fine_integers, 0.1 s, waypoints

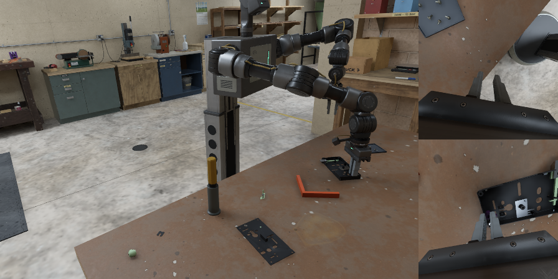R 659 -167 33, -1 0 -100, -65 76 1, 10. L 440 240 141, 0 0 -100, -99 -16 0, 24. Base. Camera 839 -1295 624, -59 71 -39, 78 62 -5
65855,-16709,3318,10841,-29417,-47,966,44039,24047,14095,23954,-20302,1,2368,0,0,0

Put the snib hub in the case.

65851,-16660,3118,11014,-29331,-75,4,44067,24057,14129,23957,-20303,7,2368,-4,1,4
